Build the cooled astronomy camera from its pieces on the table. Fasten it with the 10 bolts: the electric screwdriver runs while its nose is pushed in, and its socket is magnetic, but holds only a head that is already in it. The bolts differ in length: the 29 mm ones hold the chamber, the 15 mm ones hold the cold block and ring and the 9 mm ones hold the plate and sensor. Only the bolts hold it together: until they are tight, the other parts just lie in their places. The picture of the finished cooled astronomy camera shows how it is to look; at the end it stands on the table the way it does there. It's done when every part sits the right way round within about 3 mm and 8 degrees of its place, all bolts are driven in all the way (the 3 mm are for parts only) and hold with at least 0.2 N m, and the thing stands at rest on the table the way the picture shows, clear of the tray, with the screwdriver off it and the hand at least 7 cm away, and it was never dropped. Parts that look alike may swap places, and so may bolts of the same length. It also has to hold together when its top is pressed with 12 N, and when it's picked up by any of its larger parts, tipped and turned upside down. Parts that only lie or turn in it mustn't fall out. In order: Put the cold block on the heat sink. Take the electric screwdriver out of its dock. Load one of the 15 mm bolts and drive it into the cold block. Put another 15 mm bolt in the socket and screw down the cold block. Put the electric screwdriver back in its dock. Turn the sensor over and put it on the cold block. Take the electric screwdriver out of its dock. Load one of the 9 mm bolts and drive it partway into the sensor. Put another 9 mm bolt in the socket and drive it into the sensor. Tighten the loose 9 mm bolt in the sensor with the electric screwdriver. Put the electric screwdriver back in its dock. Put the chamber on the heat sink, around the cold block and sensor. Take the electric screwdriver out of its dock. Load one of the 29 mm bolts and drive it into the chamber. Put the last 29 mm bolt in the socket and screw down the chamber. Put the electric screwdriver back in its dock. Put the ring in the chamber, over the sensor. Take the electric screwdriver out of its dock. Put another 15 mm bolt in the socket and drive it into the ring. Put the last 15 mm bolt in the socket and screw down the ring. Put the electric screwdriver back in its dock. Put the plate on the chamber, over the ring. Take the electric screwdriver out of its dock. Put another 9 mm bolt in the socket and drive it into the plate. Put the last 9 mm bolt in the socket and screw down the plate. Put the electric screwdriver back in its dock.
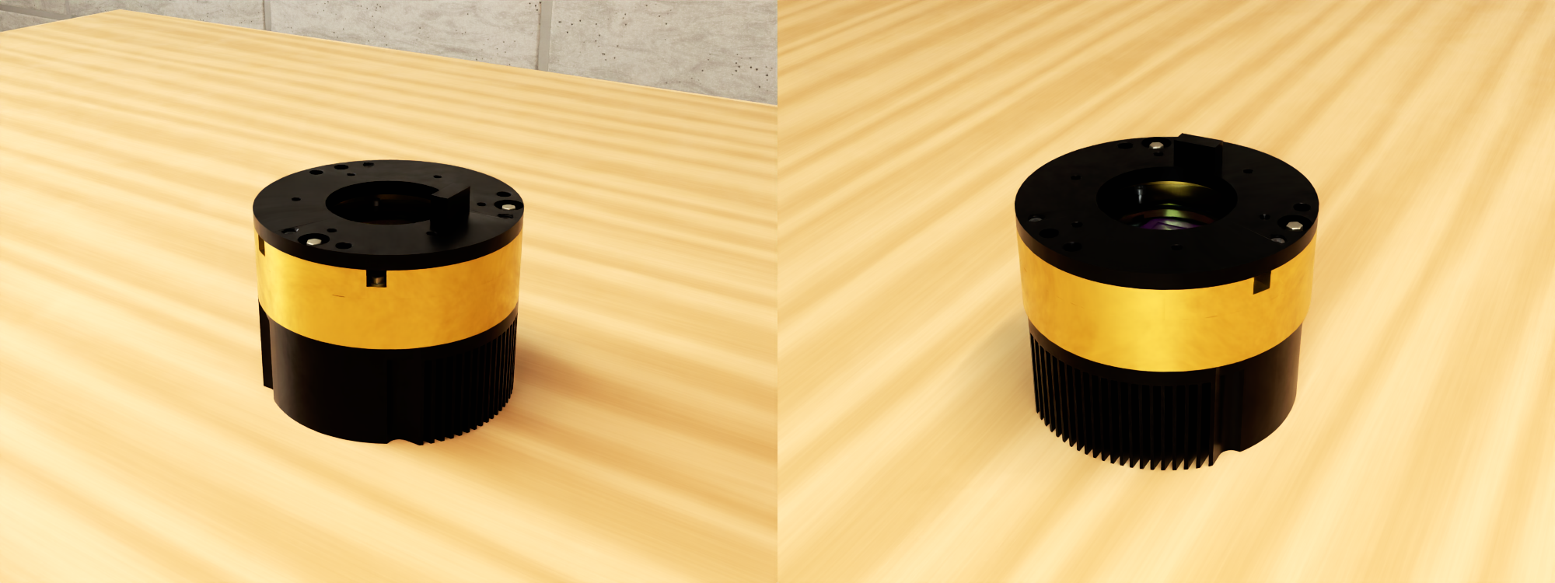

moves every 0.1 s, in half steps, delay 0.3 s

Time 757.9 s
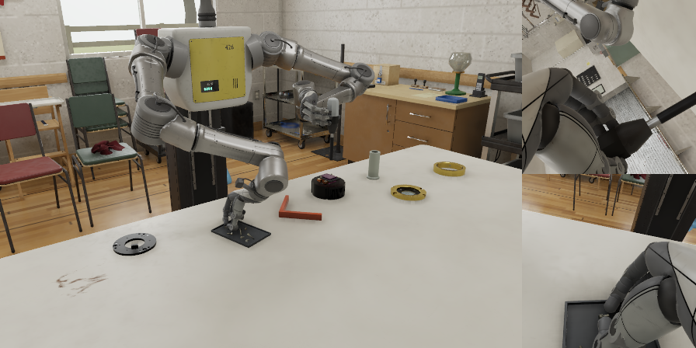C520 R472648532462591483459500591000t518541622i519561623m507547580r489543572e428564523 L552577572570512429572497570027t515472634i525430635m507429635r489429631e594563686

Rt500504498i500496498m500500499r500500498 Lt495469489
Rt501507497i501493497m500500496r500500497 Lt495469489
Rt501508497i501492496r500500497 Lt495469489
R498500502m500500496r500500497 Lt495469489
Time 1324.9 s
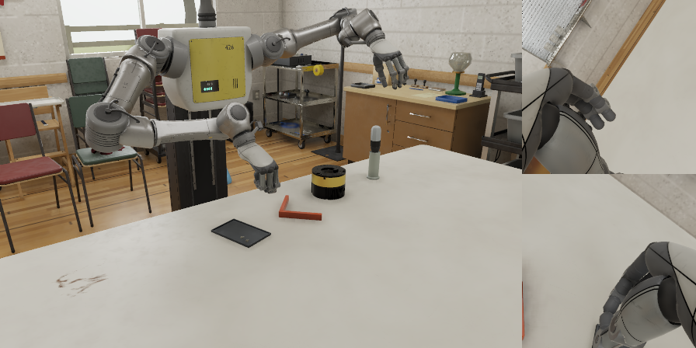C520 R500622532506600507563502422000t518542621i519559623m507547576r489543568e397569522 L604558608530595494476513596061t512488634i525410635m506410635r489410632e586510723

R461540462500498500500m500500502 L481560548496524461500
R463542464498498500500m500500502 L482564552498524459500
R461544466498498500500e466500511 L481578558499526455500
R459542465 L479590559497530451500
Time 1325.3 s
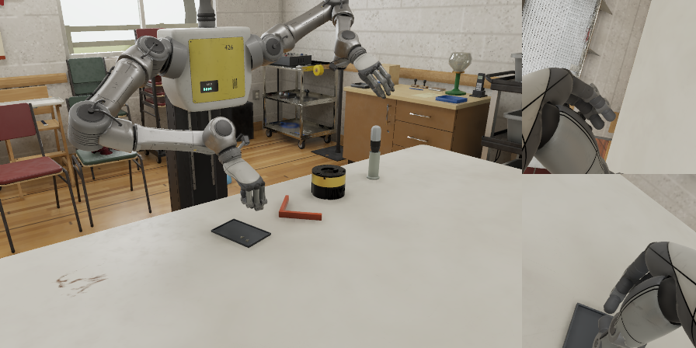C520 R491631523505600506564501423000t518540622i519562624m507547579r489543571e385568524 L599568615557581484499520598061t512488634i525410635m506410635r489410632e576493727

R468534473 L479598559496530449500
R479524481498498500500 L483602558496528449500
R489510490 L485602556497526451500
R496502499500500500500 L486602554499526453500
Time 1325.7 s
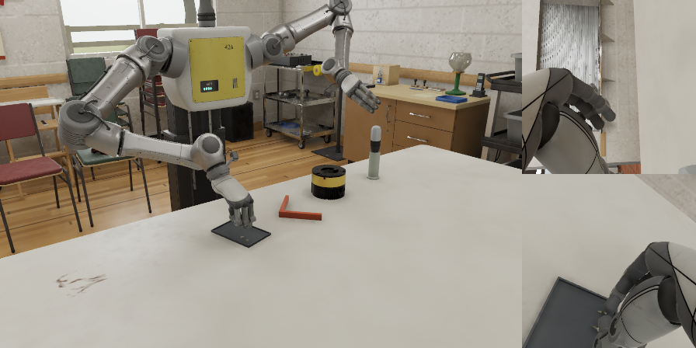C520 R483640516505600506565501424000t518540622i519562624m507546580r489543571e378568526 L595583626576557468526519595061t512488634i525410635m506410635r489410632e578498729

L486598550499522457500
L487588543498518463500
L489566531500512474500
L493544521501508482500
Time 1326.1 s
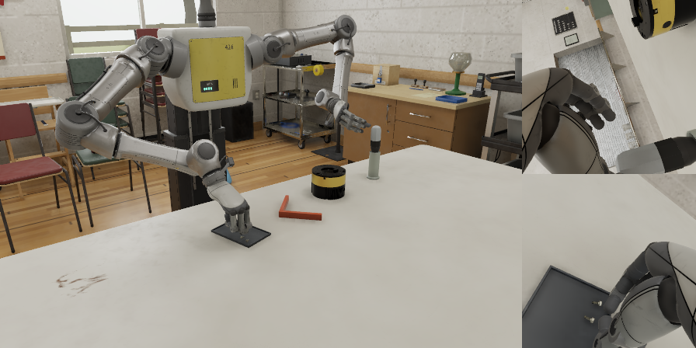C520 R481643514505600505566501425000t518540622i519562624m507546580r489543571e375569527 L591605638582524448552507585061t512488634i525410635m506410635r489410632e583524732

L496522512
hold
hold
L498498502500500500500
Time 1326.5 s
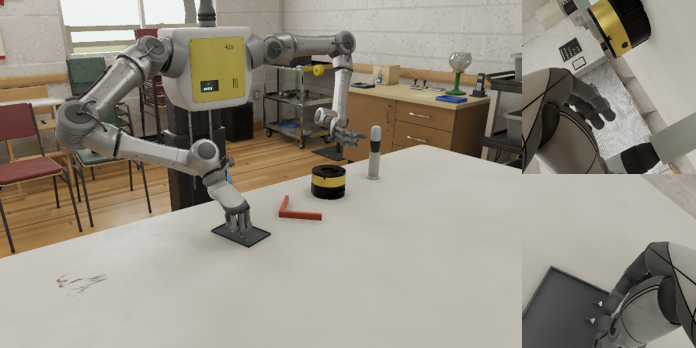C520 R481643514505600505566501424000t518540622i519562624m507546580r489543571e376569527 L589615642581512442558500581061t512488634i525410635m506410635r489410632e583534733

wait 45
L502498498500500498500
L507498495500498498500
L514498488501496496500
L523498481501496496500
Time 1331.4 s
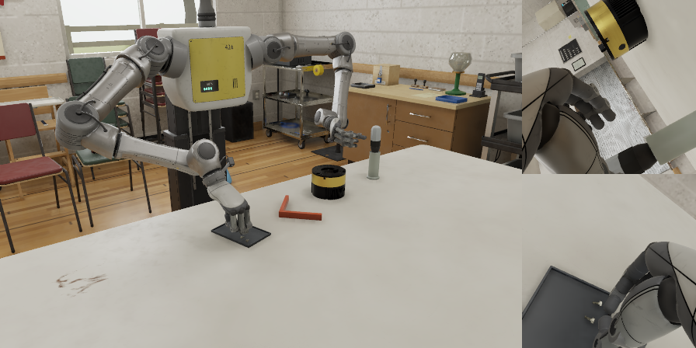C520 R481643514505600505566501424000t518540622i519562624m507546580r489543571e376569527 L589615642581512442558500581061t512488634i525410635m506410635r489410632e583534733

L528498478501498496500
L530496476
L530496476
L529498480t500499500i500501500
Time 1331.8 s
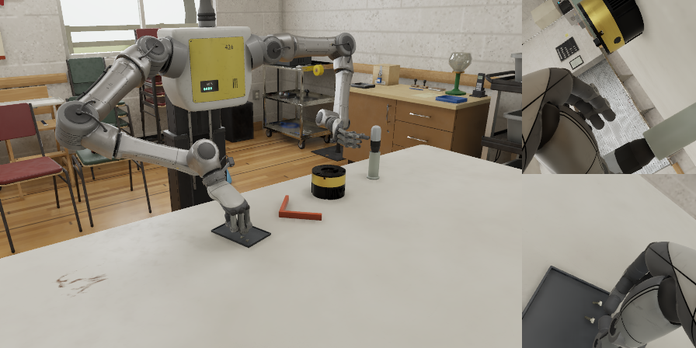C520 R481643514505600505566501424000t518540622i519562624m507546580r489543571e376569527 L593615640582510444557499582061t512488634i525410635m506410635r489410632e584536732

L523496483t501496500i500504500m500504500r500504500
L516496490t501495500i500505500m500505500r500505500
L509498495t501495500i500505500m500505500r500505500
Lt501496500i500505500m500505500r500505500
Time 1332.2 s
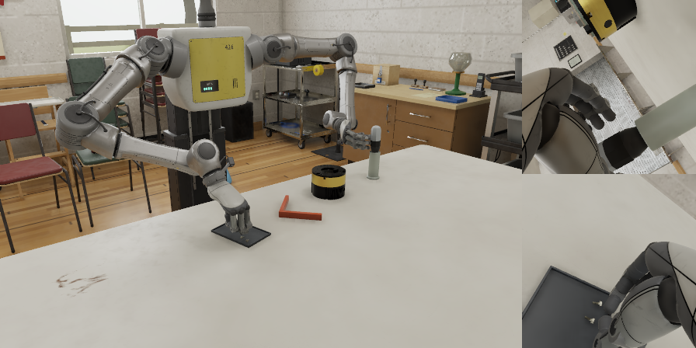C520 R481643514505600505566501424000t518540622i519562624m507546580r489543571e376569527 L600615635582509444556498583061t512488634i525410635m506410635r489410632e585537730

Lt501496500i500505500m500505500r500505500
Li500505500m500505500r500505500
Lt501497500i500505500m500505500r500506500
Lt501496500i500505500m500505500r500506500
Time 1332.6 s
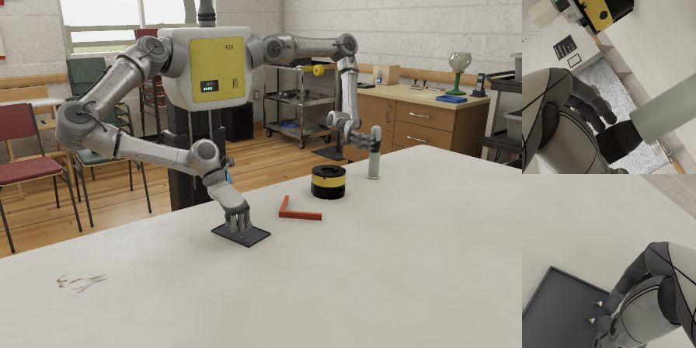C520 R481643514505600505566501424000t518540622i519562624m507546580r489543571e376569527 L602615633582510444556498583049t513482634i525417635m506417635r489417632e585537730

Li500505500m500505500r500506500
Lt501496500i500505500m500505500r500506500
Lt501497500i500505500m500505500r500506500
Lt501496500i500499500m500505500r500503500
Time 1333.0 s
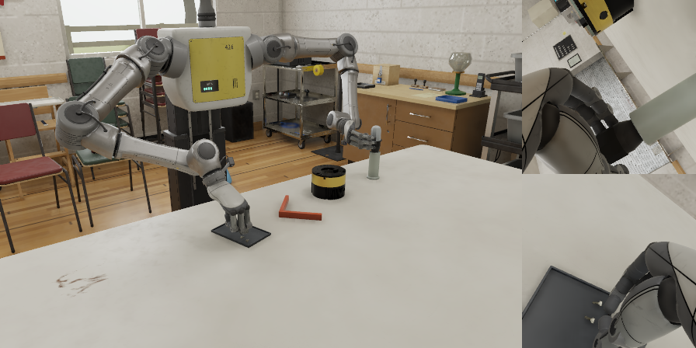C520 R481643514505600505566501424000t518540622i519562624m507546580r489543571e376569527 L602615633582510444556498583038t514478634i525423635m506423635r489424632e585537730

Li500499500m501500500r500500499
Lt500499500i500502500m500501500r500502499
Lt501488497i499509498m500504498r500503499
Lt502477494i499515496m500509497
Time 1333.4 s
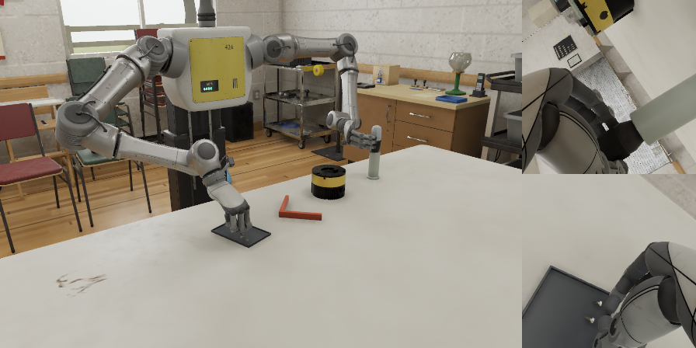C520 R481643514505600505566501424000t518540622i519562624m507546580r489543571e376569527 L602615633582510444556498583032t514475634i525426635m506428636r489429632e585537730

Lt503470490i498518494m500510496r500504499
Lt502471491r500505499
Lt503471490i498518495m499511496
Lt502471490
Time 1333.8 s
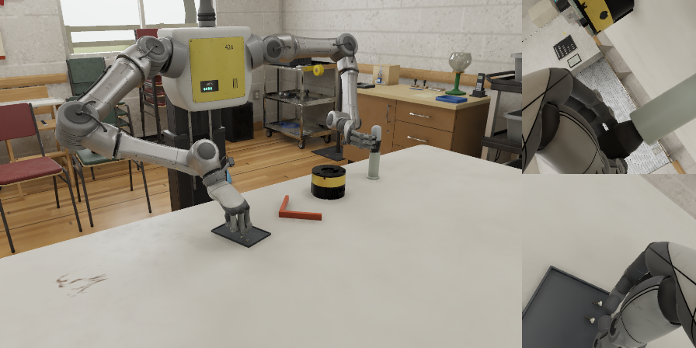C520 R481643514505600505566501424000t518540622i519562624m507546580r489543571e376569527 L602615633582510444556498583028t515472634i525428635m507428635r489429631e585537730

Lt502471490
Lt502471490
Lt502471490
Lt502471490
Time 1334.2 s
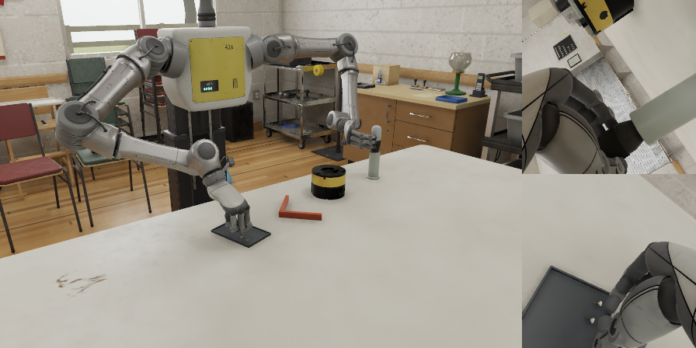C520 R481643514505600505566501424000t518540622i519562624m507546580r489543571e376569527 L602615633582510444556498583027t515472634i525428635m506429635r489430631e585537730

Lt502471490
Lt502471490
Lt502471490
Lt502471490
Lt502471490
Lt502471490
Lt502471490
Lt502471490m500510497
Lt502471490
Lt502471490
Lt502471490m500510496
Lt501471490
Lt501471490
R500500502 Lt501471490
R503504507500502498500 Lt501471490
R507508509 Lt501471490
R508512511500502500500 Lt501471490
R507516509500502500500 Lt501471490
R505516507 Lt501471490
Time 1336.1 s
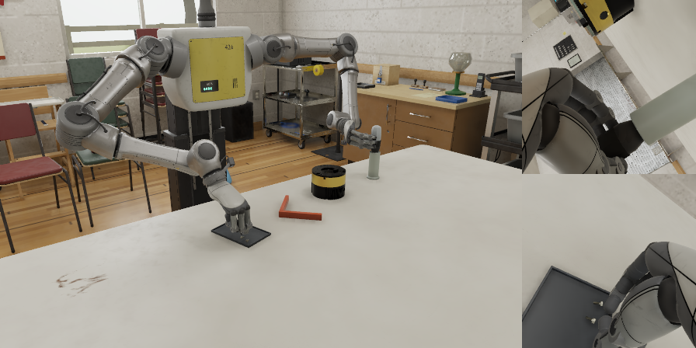C520 R482643515506600506565501424000t518540622i519562624m507546580r489543571e376570528 L602615633582510444556498583027t515472634i525428635m506429635r489430631e585537730

R501512504 Lt501471490
R500508502 Lt501471490
R498504500 Lt501471490
Lt501471490
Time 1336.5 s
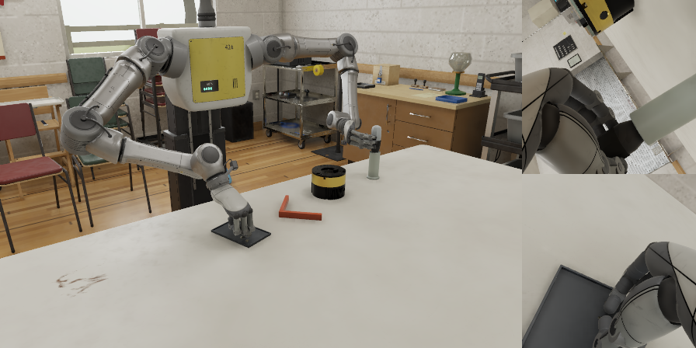C520 R483646516506600506564501423000t518540622i519562624m507546580r489543571e378573529 L602615633582510444556498583027t515472634i525428635m506429635r489430631e585537730

Lt501471490
Lt501471490
Lt501471490
Lt501471490
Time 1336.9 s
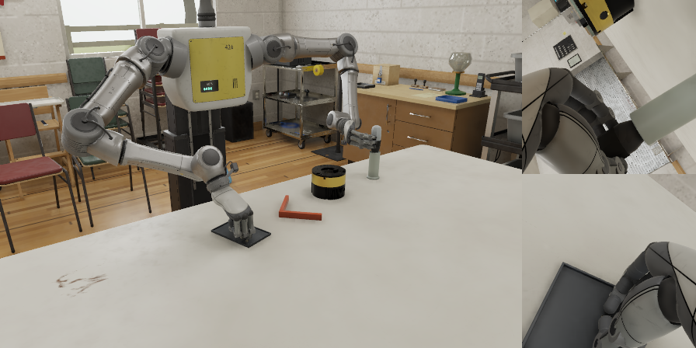C520 R484648516506600506564501423000t518540622i519562624m507546580r489543571e378574529 L602615633582510444556498583027t515472634i525428635m506429635r489430631e585537730

Lt501471490
R498500502 Lt501471490
R498502502 Lt501471490
Lt501471490
R500502500i500499500 Lt500471490
Rt501504501i501496501 Lt500471490
Ri500496501 Lt500471490
Ri500496501 Lt500471490
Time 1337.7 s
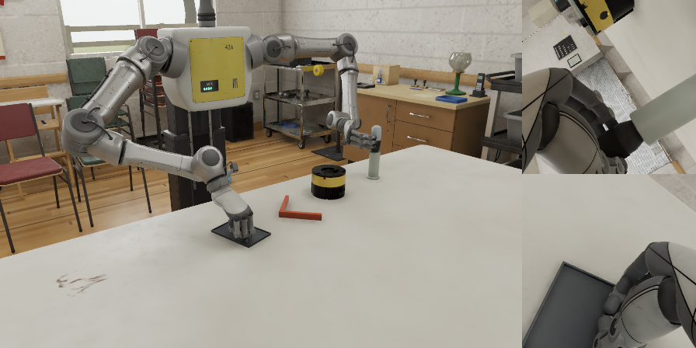C520 R483648516506600506564501423000t518540622i519561623m507546580r489543571e378574529 L602615633582510444556498583027t515472634i525428635m506429635r489430631e585537730

Ri500499500 Lt500471490
Rt501505498i501496498m500501499r500500499 Lt500471490
R497500504t501508497i501493497m500500497r500500497 Lt500471490
R497500504t501507497i501494497m500500496 Lt500471490
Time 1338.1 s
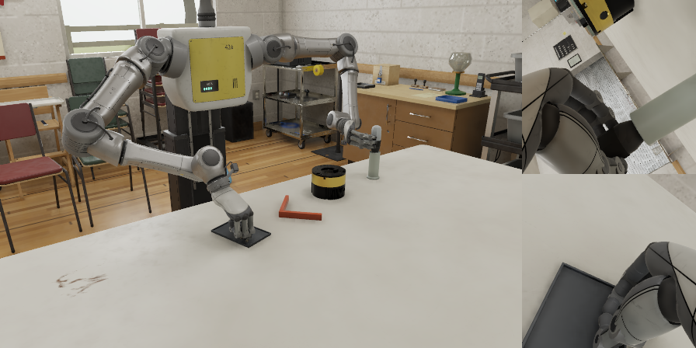C520 R484648516506600505564500423000t518543623i519557624m507546580r489543571e378574529 L602615633582510444556498583027t515472634i525428635m506429635r489430631e585537730

R498500502t500505498i500496498r500500497 Lt500471490
Ri501496498m500500497r500500497 Lt500471490
Rm500500497r500500497 Lt500471490
Rm500500497r500501497 Lt500471490
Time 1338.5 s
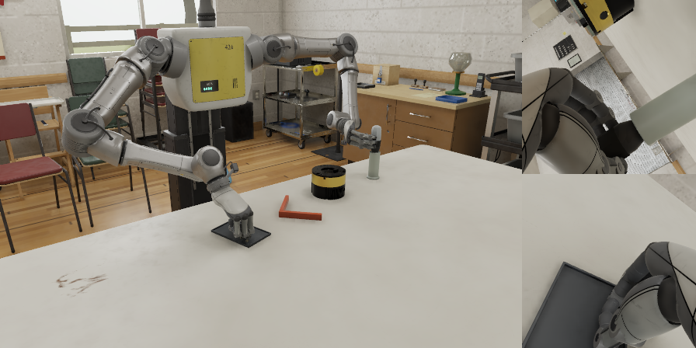C520 R484648516506600506564501423000t519544622i520556623m507547576r489544568e378574529 L602615633582510444556498583027t515472634i525428635m506429635r489430631e585537730

Rt500505498m500501498 Lt500471490
Rt500505498 Lt500471490
Rt500505498 Lt500471490
Rt500505498e485592560 Lt500471490
Rt500505498 Lt500471490
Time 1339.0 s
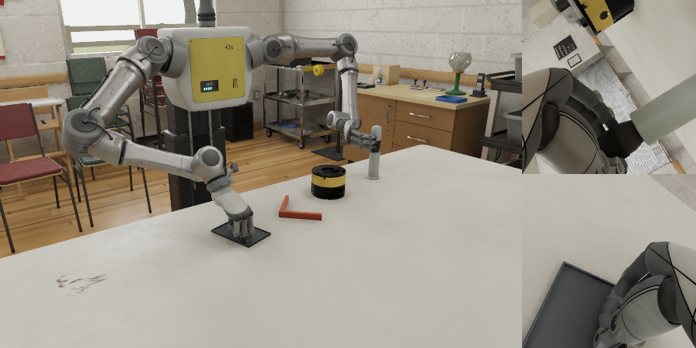C520 R484648516506600506564501423000t519545622i520556623m507547573r489544564e378574529 L602615633582510444556498583027t515472634i525428635m506429635r489430631e585537730

Lt500471490
Rt500505498m500500499 Lt500471490
R498502500498502500500t501506498i501495498r500501499 Lt500471490
R498500500i501494497m500500498r500501498 Lt499471490
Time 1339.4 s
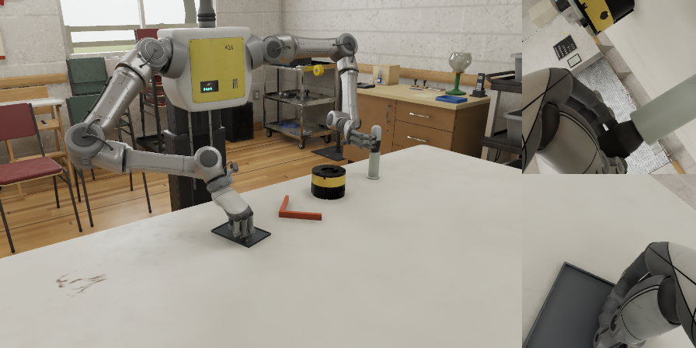C520 R484648516506600506564501423000t519545622i520556623m507548573r489545564e376585537 L602615633582510444556498583027t515472634i525428636m506429635r489430631e585537730

R498496502t501507497i501493497m500500497 Lt499471490
R498490502t501507497i501493496r500501498 Lt499471490
R498484500t501507497m500501498r500501498 Lt499471490
R498480502502504500500t501508497m500501498 Lt499471490
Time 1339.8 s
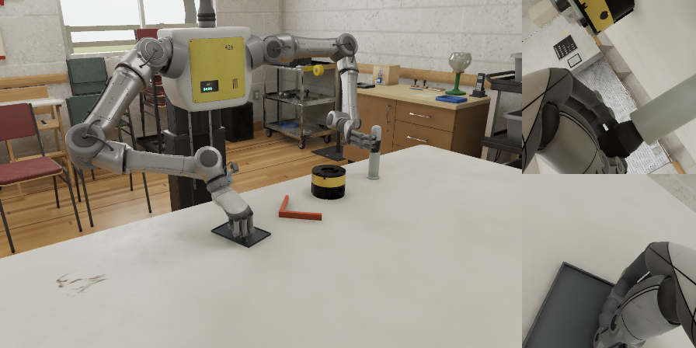C520 R484648516506600505564500423000t519545622i520556623m507548571r489545563e376586537 L602615633582510444556498583027t515472634i525428636m506429635r489430631e585537730

R497478504502510500500t501508497 Lt499471490
R497482506504520503500t501507497 Lt499471490
R497490508504526503500t501507497 Lt499471490
R496494510504530503500t501507497 Lt499471490
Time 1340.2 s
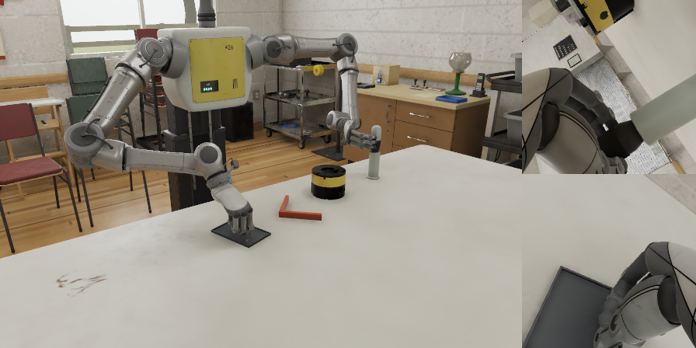C520 R483645517506600506562501422000t519545622i520556623m507549568r489546561e376585536 L602615633582510444556498583027t515472634i525428636m506429635r489430631e585537730

R494496511502534502500t501507497e525522508 Lt499471490
R494496513499534504500t501507497 Lt499471490
R496498512498534502500t501507497 Lt499471490r500504499
R496500512498534502500t501507497 Lt499471490
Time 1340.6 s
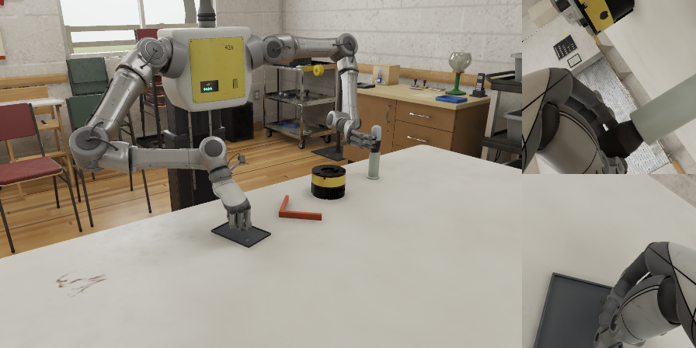C520 R483643518506600507545504411000t519545622i520556623m507549568r489546561e378588538 L602615633582510444556498583027t515472634i525428636m506429635r489430631e585537730

R496502512496534501500t501507497 Lt499471490
R496504512496528501500t501507497 Lt499471490
R496508510496522499500t501507497 Lt499471490
R497512506496514499500t501507497 Lt499471490
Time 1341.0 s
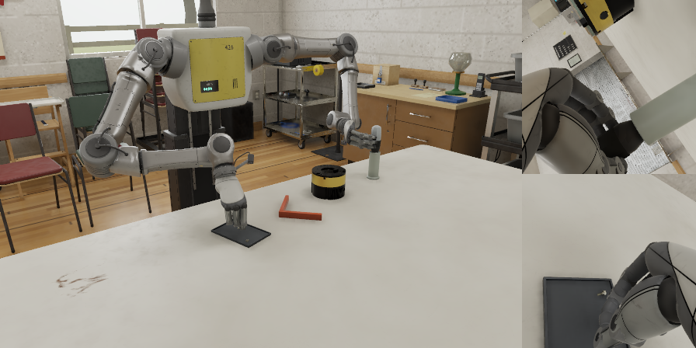C520 R482643521506600504519503402000t519545622i520556623m507549568r489547561e385596542 L602615633582510444556498583027t515472634i525428636m506429635r489430631e585537730

R497516504t501507497 Lt499471490m500511496
R498516502498502502500t501507497e504502501 Lt499471490
R498514502t501507497 Lt498471490
R498510500t501507497 Lt498471490
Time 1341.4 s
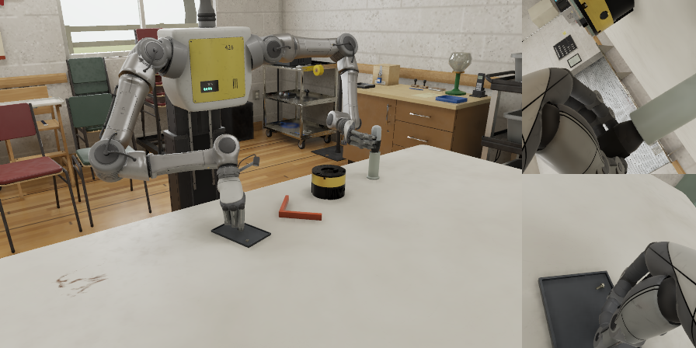C520 R482645522507600501508501400000t519545622i520556623m507549568r489546561e387599544 L602615633582510444556498583027t515472634i525428636m506429635r489430631e585537730

R498506500t501507497 Lt498471490
Rt501507497 Lt498471490
Rt501507497 Lt498471490
Rt501507497 Lt498471490
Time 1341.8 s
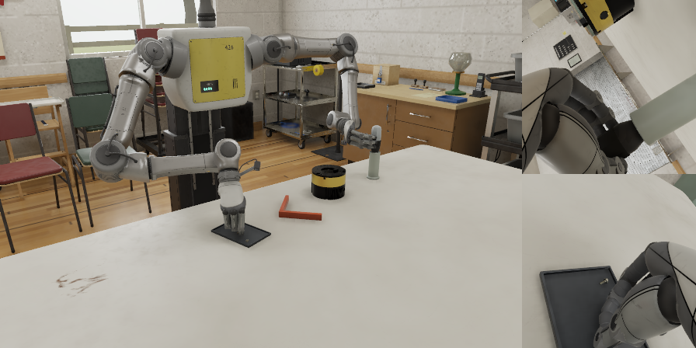C520 R482648522506600500507500400000t519545622i520555623m507549568r489547561e388600545 L602615633582510444556498583027t515472634i525429636m507429635r489430631e585537730

Rt501507497 Lt498471490
Rt501507497 Lt498471490
Rt501507497 Lt498471490
Rt501507497 Lt498471490m499511496
Rt501507497 Lt498471490
Rt501507497 Lt498471490
Rt501507497 Lt498471490
Rt501507497 Lt498471490
Rt501507497 Lt498471490
Rt501505498i501495498 Lt498471490
Rt500502499i500498499 Lt498471490
Rt500499500i500501500 Lt498471490
Lt498471490
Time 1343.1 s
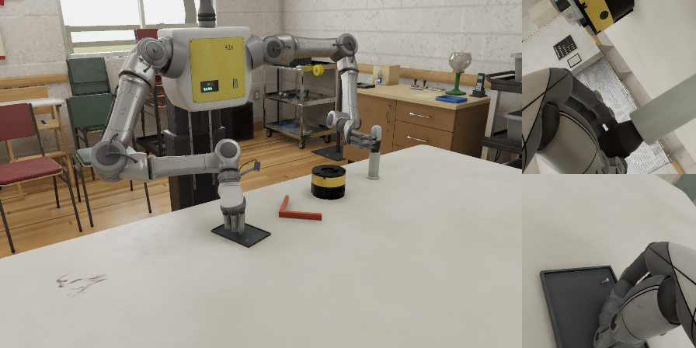C520 R482648522506600500507500400000t519545622i520555623m507549568r489547561e388600545 L602615633582510444556498583027t515472634i525429636m506429635r489430631e585537730

Rt500499500i500502500 Lt497471490
Rt500498500 Lt497471490
Rt499496500i499504500m500499503r500499503 Lt497471490
Rt499495500i499505500m500499506r500499505 Lt497471490
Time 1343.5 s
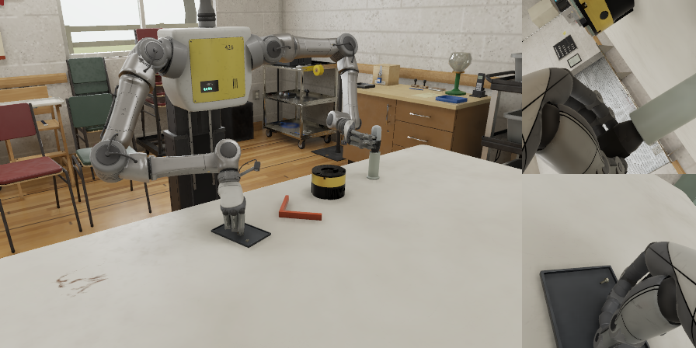C520 R482648522506600500507500400000t519544622i520556623m507549568r489547561e388600545 L602615633582510444556498583027t515472634i525429636m506429635r489430631e585537730

Rm499499506r500499506 Lt497471490
Rm499500507r500499506 Lt497471490
Ri500501501m499499506r500499505 Lt497471490
Rm500500505r500498504 Lt497471490
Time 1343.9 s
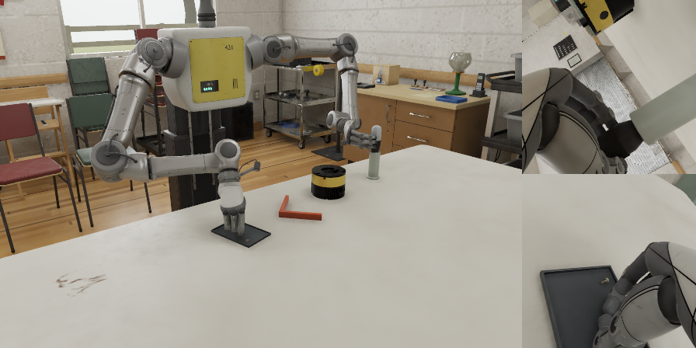C520 R482648522506600500507500400000t518540622i519561623m507548572r489545564e388600545 L602615633582510444556498583027t515472634i525429636m506429635r489430631e585537730

Lt497471490
Ri499500500m500500502 Lt497471490
Lt497471490
R498494502 Lt497471490i499517494
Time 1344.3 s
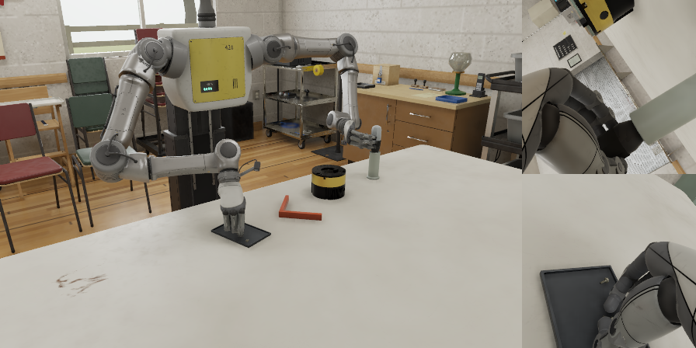C520 R482648522506600500507500400000t518539622i519563624m507547579r489544570e388600545 L602615633582510444556498583027t515472634i525429636m506429635r489430631e585537730

R498488502 Lt497471490
R500480500502496502500 Lt497471490
R502474498505492509500 Lt497471490
R503474496507482517500 Lt497471490
R505474497512472526500 Lt497471490
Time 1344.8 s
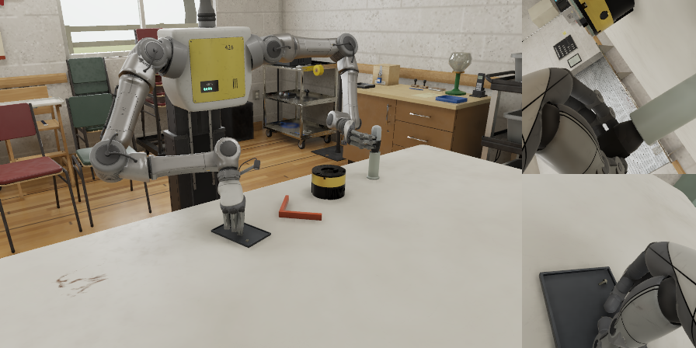C520 R482646522506600501507500400000t518539622i519563624m507547580r489543571e388600545 L602615633582510444556498583027t515472634i525429635m506429635r489430631e585537730

R506478499517462535500 Lt496471490
R508480499520456542500i500499500e548444449 Lt496471490
R508482499522452544500 Lt496471490
R508484499522450542500 Lt496471490
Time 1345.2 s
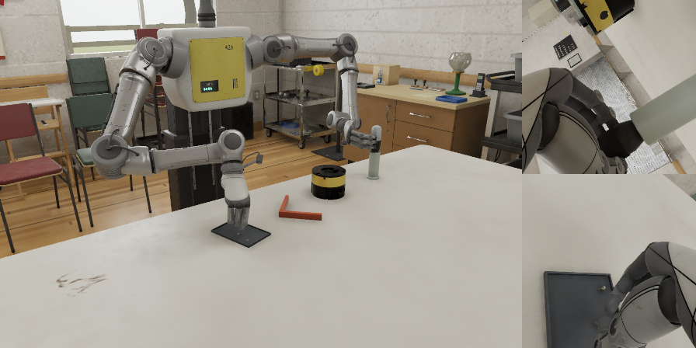C520 R482641522486599508526512404000t518539622i519563624m507547580r489543571e393592537 L602615633582510444556498583027t515472634i526429635m506429635r489430631e585537730

R508486501524448538500 Lt496471490
R506488501527448537500 Lt496471490
R506490501529448535500 Lt496471490
R506492503529448533500 Lt496471490
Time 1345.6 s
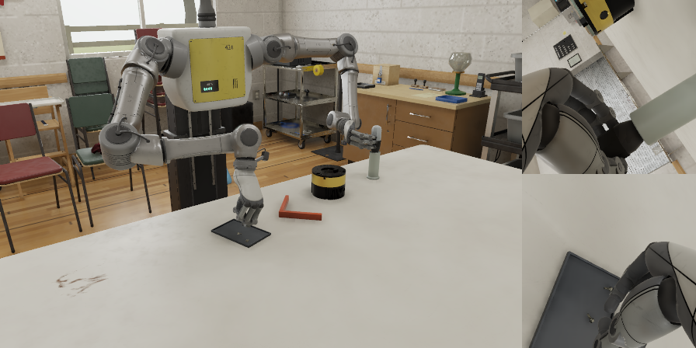C520 R483638522453587512551538423000t518539622i519562624m507547580r489543571e404582528 L602615633582510444556498583027t515472634i526429635m506429635r489430631e585537730

R506492503532448531500 Lt496471490
R504492503534448530500t500501500 Lt496471490
R504494503536448526500 Lt496471490
R503498505539448522500 Lt496471490
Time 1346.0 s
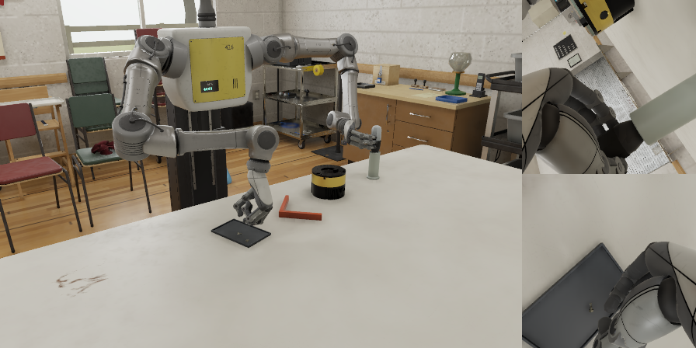C520 R483636522431572507561563452000t518539622i519562624m507547580r489543571e413576525 L602615633582510444556498583027t515472634i526429635m506429635r489430631e585537730

R503498505540448518500e549468495 Lt496471490
R501498504542450517500e550460493 Lt496471490
R501498504545450513500 Lt496471490
R501498504547450509500 Lt496471490
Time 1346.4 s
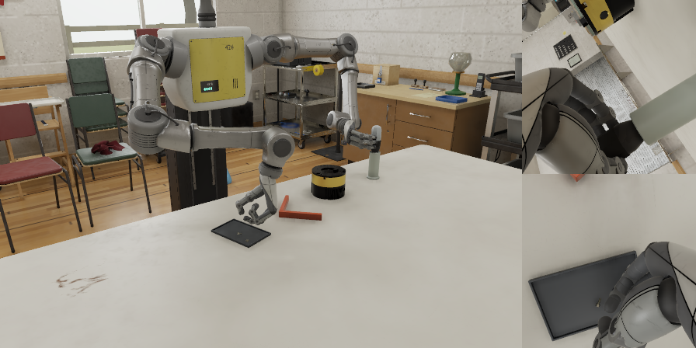C520 R484635522417556493556583503000t518540622i519562624m507547580r489543571e426569524 L602615633582510444556498583027t515472634i526429635m506429635r489430631e585537730

R500500502548452505500e538488506 Lt496471490
R500502502548454501500i500499500e536480504 Lt496471490
R498504500551456498500 Lt496471490
R500504500552456492500 Lt496471490
